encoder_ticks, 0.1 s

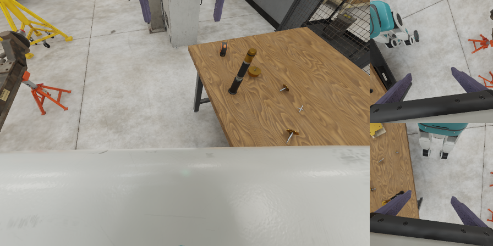R joints 116 5 -77 68 -71 113 -110, 442 -1 426, 0 0 -100, 0 100 0, 128. L joints 2 124 20 95 128 -106 16, 342 431 438, 0 0 -100, 0 100 0, 128. Torso joints 361. Base. Head -1 63. Camera 135 -1 549, 45 -1 -89, -2 -100 0
3363,2109,1174,2822,1246,3334,794,128,2074,3459,2273,3128,3500,845,2228,128,361,0,0,2048,2037,2765

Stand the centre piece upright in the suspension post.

3364,2110,1175,2827,1247,3334,798,128,2080,3456,2271,3129,3498,842,2228,128,361,30,0,2049,2037,2764
